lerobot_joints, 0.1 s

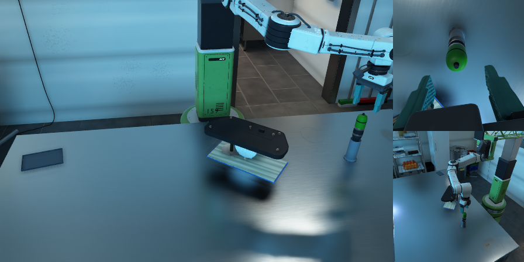R joints -4 84 -93 73 -95 85 138, 743 386 243, 0 0 -100, 87 49 0, 66. Torso joints 497. Base. Camera 1739 -353 844, -83 12 -55, 14 99 0
{"j1.pos": -3.6, "j2.pos": 84.2, "j3.pos": -93.4, "j4.pos": 73.1, "j5.pos": -94.6, "j6.pos": 85.2, "j7.pos": 137.7, "grip.pos": 70, "t1.pos": 497.4, "forward.pos": 0.0, "left.pos": 0.0, "turn_left.pos": 0.0}

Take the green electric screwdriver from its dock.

{"j1.pos": -3.6, "j2.pos": 83.5, "j3.pos": -93.8, "j4.pos": 72.8, "j5.pos": -95.2, "j6.pos": 84.5, "j7.pos": 137.6, "grip.pos": 70, "t1.pos": 497.4, "forward.pos": 0.0, "left.pos": 0.0, "turn_left.pos": 0.0}
